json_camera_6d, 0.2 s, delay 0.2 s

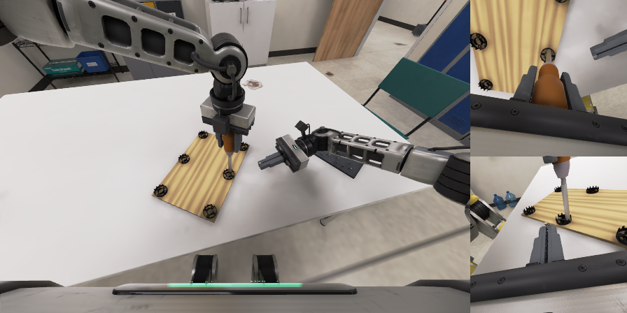R 86 25 487, -92 38 -6, -34 -74 58, 2. L -16 -32 423, -1 62 78, 92 31 -24, 37. Base. Head 0 52. Camera 460, 0 -62 -79
{"right": {"position": [0.086, 0.025, 0.487], "rotation": [-0.174, -0.557, -0.812, -0.343, -0.738, 0.580], "gripper": 0.002}, "left": {"position": [-0.016, -0.032, 0.423], "rotation": [0.396, -0.716, 0.575, 0.918, 0.314, -0.242], "gripper": 0.037}, "base": [0.000, 0.000, 0.000], "head": [-0.002, 0.908]}

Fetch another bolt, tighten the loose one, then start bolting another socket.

{"right": {"position": [0.086, 0.025, 0.487], "rotation": [-0.174, -0.557, -0.812, -0.343, -0.739, 0.580], "gripper": 0.000}, "left": {"position": [-0.015, -0.032, 0.424], "rotation": [0.396, -0.716, 0.574, 0.918, 0.314, -0.242], "gripper": 0.027}, "base": [0.000, 0.000, 0.000], "head": [0.000, 0.906]}
